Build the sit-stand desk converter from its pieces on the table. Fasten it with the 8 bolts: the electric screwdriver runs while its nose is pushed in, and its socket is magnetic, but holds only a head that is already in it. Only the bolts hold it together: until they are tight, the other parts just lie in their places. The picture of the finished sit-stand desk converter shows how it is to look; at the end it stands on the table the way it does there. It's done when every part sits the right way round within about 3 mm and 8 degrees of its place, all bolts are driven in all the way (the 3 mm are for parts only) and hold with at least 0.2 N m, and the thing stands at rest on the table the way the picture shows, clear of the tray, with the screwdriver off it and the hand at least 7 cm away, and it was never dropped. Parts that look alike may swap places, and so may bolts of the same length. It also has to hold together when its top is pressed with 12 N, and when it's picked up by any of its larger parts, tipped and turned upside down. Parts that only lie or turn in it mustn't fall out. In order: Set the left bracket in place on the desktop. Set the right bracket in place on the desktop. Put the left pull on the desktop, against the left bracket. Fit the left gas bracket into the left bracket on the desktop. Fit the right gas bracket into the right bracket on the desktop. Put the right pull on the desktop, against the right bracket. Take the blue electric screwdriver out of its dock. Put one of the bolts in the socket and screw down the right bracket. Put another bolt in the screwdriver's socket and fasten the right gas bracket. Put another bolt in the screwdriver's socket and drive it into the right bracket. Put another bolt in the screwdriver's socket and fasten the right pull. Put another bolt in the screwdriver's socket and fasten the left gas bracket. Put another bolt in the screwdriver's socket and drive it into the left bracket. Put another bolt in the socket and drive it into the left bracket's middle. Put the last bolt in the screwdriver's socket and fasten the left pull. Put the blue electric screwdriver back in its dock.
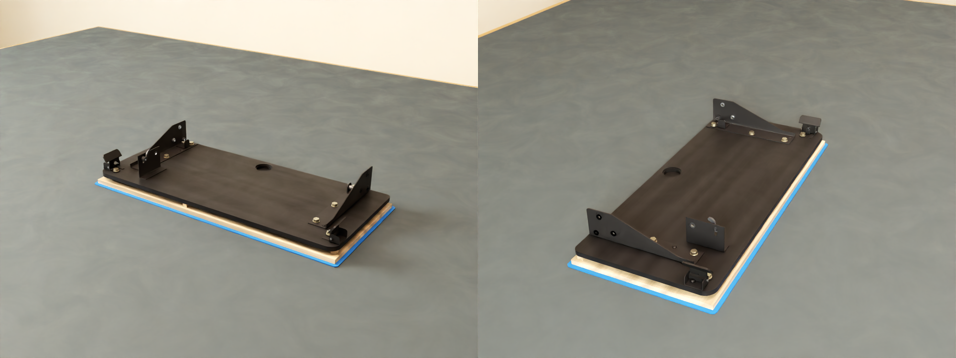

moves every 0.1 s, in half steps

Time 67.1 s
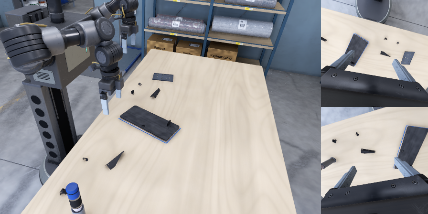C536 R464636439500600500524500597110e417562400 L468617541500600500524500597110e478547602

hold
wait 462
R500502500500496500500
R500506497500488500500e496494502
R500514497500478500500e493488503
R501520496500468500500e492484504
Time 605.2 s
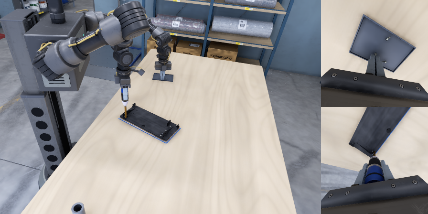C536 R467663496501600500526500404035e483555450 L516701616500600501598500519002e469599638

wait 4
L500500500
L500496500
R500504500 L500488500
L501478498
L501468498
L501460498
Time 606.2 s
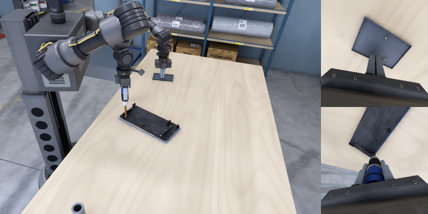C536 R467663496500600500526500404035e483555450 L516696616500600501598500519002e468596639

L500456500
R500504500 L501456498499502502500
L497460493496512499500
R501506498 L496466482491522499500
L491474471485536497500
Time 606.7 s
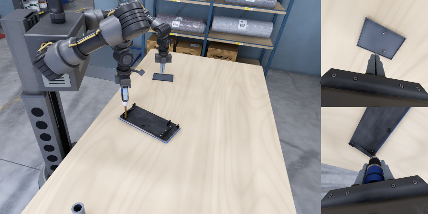C536 R467663496500600500526500404035e483555450 L515686613501600496600500508002e466590641

R500504500 L490480459480550493500
R500504500 L487488446474562489500e479490526
L486494438470574483500
L483496434469578478500
R500506500 L483496431469578475500
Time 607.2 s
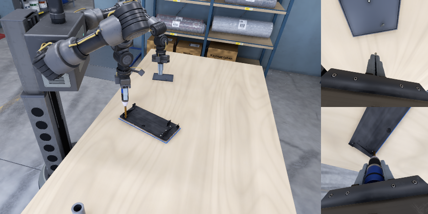C536 R467663496500600500526500404035e483555450 L512684598505596472586481452002e461589647

L483496431469578471500
L483496434470576466500
L483496434470574459500e481520523
L482494433468570455500
L482492433471568452500
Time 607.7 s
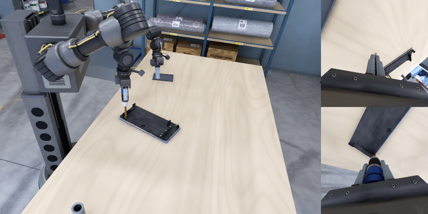C536 R467664496500600500526500404035e482556450 L508682581508583444528444422002e457594653

R498504499 L482490433470564449500
L483494434471562445500
R500506500 L482494436472558440500e494534508
Re509504504 L482494436472554436500
L481492434472552433500
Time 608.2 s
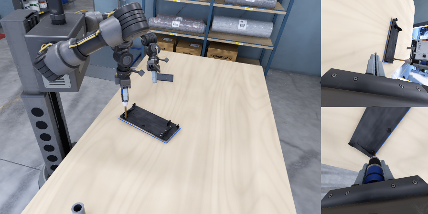C536 R467664496501600500527500404035e483556450 L503680564510562422455433441002e455602655

L482492436473548429500
R501506498 L482496436473542429500
L484492437474538427500
L481492437475534425500
L484492440476528431500
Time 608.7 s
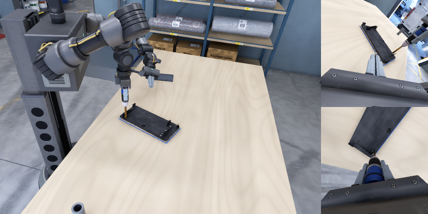C536 R467664496500600500527500404035e483556450 L499678548511535407407471478002e456614653

L486494443479522440500
L491494447485514455500
L495496452491508469500
L498496459493506483500
L501500468e517506476
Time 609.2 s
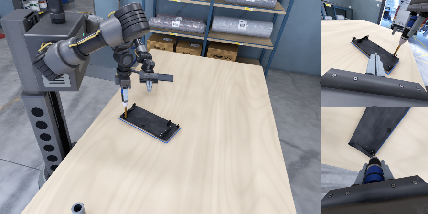C536 R467664496500600500526500404035e483556450 L497677536510522403401499490002e460623647

L502500477
L503500485
hold
L501500498501500498500
hold
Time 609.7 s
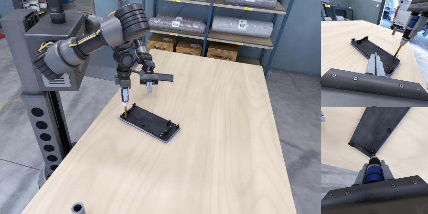C536 R467664496500600500526500404035e484556450 L497677533510522403400500490002e462623644

hold
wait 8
R498502499
R498498499
R500494500
R500492500
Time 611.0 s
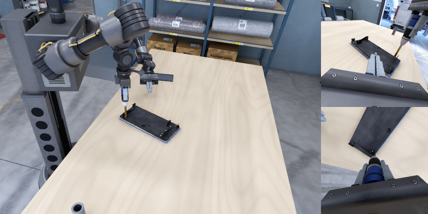C536 R467663496500600500526500404035e483555450 L497677533510522403400500490002e462623644

R500490500
R498488499
hold
hold
R500498500
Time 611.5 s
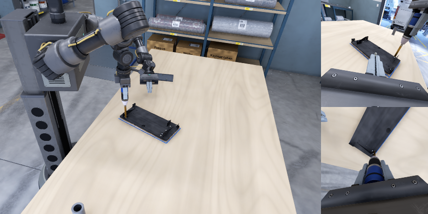C536 R467662496500600500526500404035e483554449 L497677533510522403400500490002e462623644

hold
hold
hold
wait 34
R500494500
R500488500
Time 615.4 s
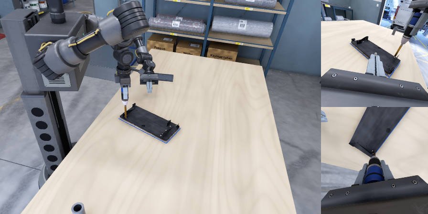C536 R467662496500600500526500404035e482554449 L498677533510522403400500490002e462623644

R500480500
R499472502
R501462506500504500500e474470491
R507456510500510500500
R515454520500520500500
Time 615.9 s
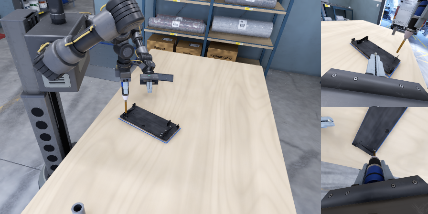C536 R468653497500600500522500402035e478548447 L497677533510522403400500490002e462623644

R524456532500530500500
R531460542500542500500
R537464548500550500500e489482529
R540466554500556500500
R542466558500558500500
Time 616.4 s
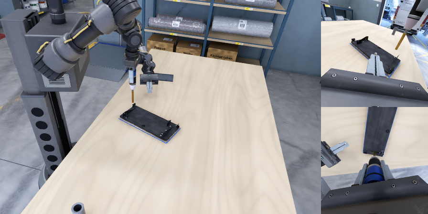C536 R477644509500600500481500402035e475543453 L498677533510522403400500490002e462623644

R544466559500560500500
R544466559501560498500e496494546
R545468557501560498500
R544466556500558500500
R542468555500558500500 L498500499
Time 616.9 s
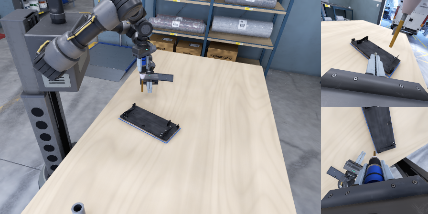C536 R489636524499600500433499426035e474543464 L497677533510522403400500490002e462623644

R539472552500556500500
R533480546501548498500
R529488538501540498500e498506540
R522496528501528498500
R513504517500518500500
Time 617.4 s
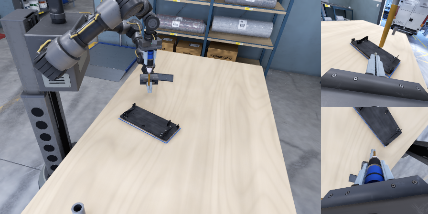C536 R496633534500600500411500454035e474545475 L497677533510522403400500490002e462623644

R507508507500510500500
R503506502
R500502500
hold
R497498500
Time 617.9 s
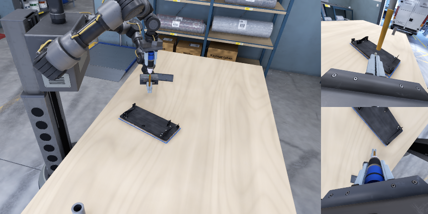C536 R497634534500600500410500457035e475546477 L497677533510522403400500490002e462623644

hold
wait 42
R500500497
R502504494
R503510492
R503512492
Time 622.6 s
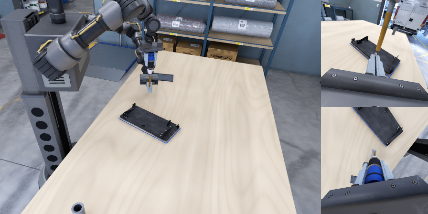C536 R497635534500600500410500457035e476547476 L497677533510522403400500490002e462623644

R503510492
R500508493
R498506496
R498504499
R500502500
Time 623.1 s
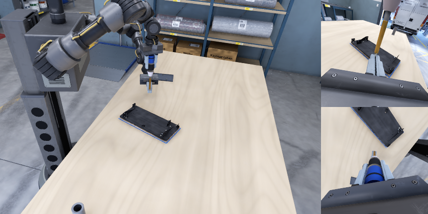C536 R497638532500600500410500457035e477548475 L497677533510522403400500490002e462623644

hold
R500500500
hold
R499498502
hold
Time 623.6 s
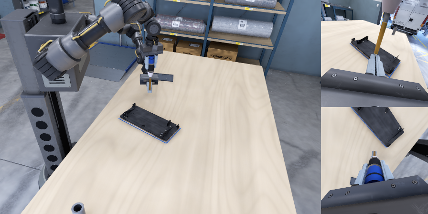C536 R498639533500600500410500457035e477549475 L497677533510522403400500490002e462623644

hold
R497498500 L500498500
R497498498
R500498497
hold
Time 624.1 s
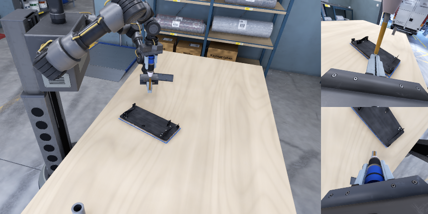C536 R497639532500600500410500457035e477549475 L497677533510522403400500490002e462623644

R500500500500490500500
R500500500500458500500
R499500502500428500500e486486509
R499500502500414500500
R497500500500414500500
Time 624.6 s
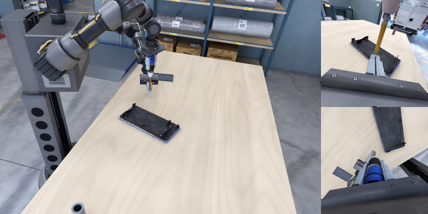C536 R498639533500600500442500419035e475547476 L497677533510522403400500490001e462623644

R498498499501412498500
R500500500500412500500e484482508
R500500500500412500500 L498498499
R499498502500418500500
R497498500500436500500
